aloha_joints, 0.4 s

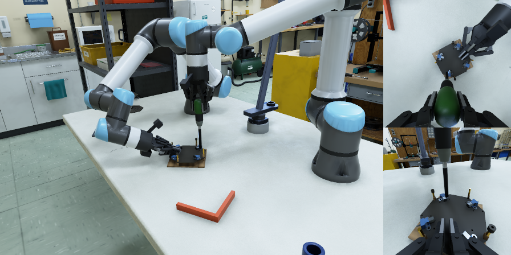R joints 19 46 78 66 57 21, 454 -2 804, -85 27 -45, 32 94 -4, 7. L joints 37 0 111 111 90 60, 352 30 969, 0 0 -100, 39 -92 0, 36. Camera 917 860 1295, -50 -78 -38, -83 55 -5
[0.648, 0.002, 1.931, 1.937, 1.569, 1.043, 0.42, 0.335, 0.808, 1.364, 1.152, 0.995, 0.371, 0.08]

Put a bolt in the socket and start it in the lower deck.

[0.647, -0.002, 1.924, 1.926, 1.568, 1.042, 0.31, 0.339, 0.811, 1.376, 1.183, 1.002, 0.389, 0.10]
